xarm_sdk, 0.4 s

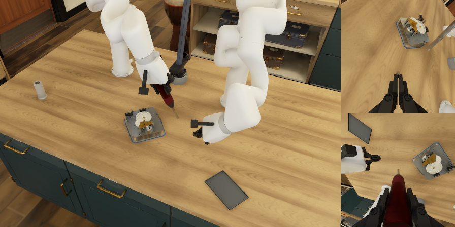R 458 131 1064, -23 25 -94, 0 -96 -26, 36. L 455 295 886, -12 -66 -74, -82 -35 45, 2. Camera 1240 533 1739, -67 -31 -68, -43 90 0
right.set_servo_cartesian([457.8, 131.4, 1063.9, -164.4, 13.0, 3.6])
right.set_gripper_position(344)
left.set_servo_cartesian([455.3, 294.7, 885.7, 148.9, -30.4, -49.9])
left.set_gripper_position(18)

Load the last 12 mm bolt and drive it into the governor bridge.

right.set_servo_cartesian([457.8, 131.3, 1065.2, -164.3, 13.0, 3.6])
right.set_gripper_position(194)
left.set_servo_cartesian([410.0, 251.0, 894.5, 155.7, -49.6, -65.7])
left.set_gripper_position(4)
